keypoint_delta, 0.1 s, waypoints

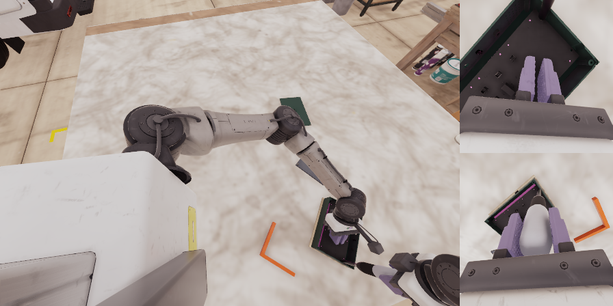R 403 464 -117, 11 98 -18, -82 -1 -57, 34. L 392 641 -43, 6 78 -62, -100 -1 -10, 9. Base. Camera 1456, 0 91 42, 100 0 0

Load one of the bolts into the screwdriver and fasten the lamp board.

R500500499484500489518500512 L500500500495499500504499500 B500500500
